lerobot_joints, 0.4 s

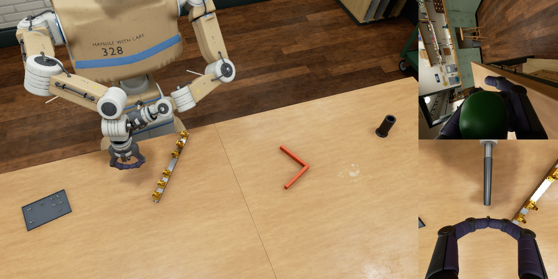R joints 108 4 -117 69 -71 23 81, 468 -139 96, 0 1 -100, 26 97 0, 0, tips 0 -7 129, 0 6 130. L joints 49 8 -70 90 -47 -1 41, 265 -158 69, -22 -88 -42, 11 41 -91, 0, tips 0 2 140, 0 19 71. Torso joints 430. Base. Camera 1150 -151 1131, -54 24 -81, 40 92 1
{"right_j1.pos": 107.5, "right_j2.pos": 4.3, "right_j3.pos": -116.9, "right_j4.pos": 69.5, "right_j5.pos": -70.6, "right_j6.pos": 23.0, "right_j7.pos": 80.6, "right_grip.pos": 0, "right_thumb_x.pos": 0.0, "right_thumb_y.pos": -6.8, "right_thumb_z.pos": 129.1, "right_index_x.pos": 0.0, "right_index_y.pos": 6.0, "right_index_z.pos": 129.8, "left_j1.pos": 48.6, "left_j2.pos": 7.6, "left_j3.pos": -70.3, "left_j4.pos": 90.2, "left_j5.pos": -46.9, "left_j6.pos": -1.2, "left_j7.pos": 41.0, "left_grip.pos": 0, "left_thumb_x.pos": 0.0, "left_thumb_y.pos": 1.6, "left_thumb_z.pos": 140.0, "left_index_x.pos": 0.0, "left_index_y.pos": 18.9, "left_index_z.pos": 70.6, "t1.pos": 430.1, "forward.pos": 0.0, "left.pos": 0.0, "turn_left.pos": 0.0}

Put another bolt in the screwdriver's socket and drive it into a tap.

{"right_j1.pos": 107.5, "right_j2.pos": 4.4, "right_j3.pos": -116.8, "right_j4.pos": 69.5, "right_j5.pos": -70.6, "right_j6.pos": 23.0, "right_j7.pos": 80.6, "right_grip.pos": 0, "right_thumb_x.pos": 0.0, "right_thumb_y.pos": -5.8, "right_thumb_z.pos": 129.1, "right_index_x.pos": 0.0, "right_index_y.pos": 1.3, "right_index_z.pos": 125.9, "left_j1.pos": 50.3, "left_j2.pos": 6.4, "left_j3.pos": -70.2, "left_j4.pos": 86.8, "left_j5.pos": -47.4, "left_j6.pos": 0.4, "left_j7.pos": 40.2, "left_grip.pos": 0, "left_thumb_x.pos": 0.0, "left_thumb_y.pos": -4.3, "left_thumb_z.pos": 137.8, "left_index_x.pos": -1.0, "left_index_y.pos": -10.6, "left_index_z.pos": 19.7, "t1.pos": 430.2, "forward.pos": 0.0, "left.pos": -0.2, "turn_left.pos": 0.0}
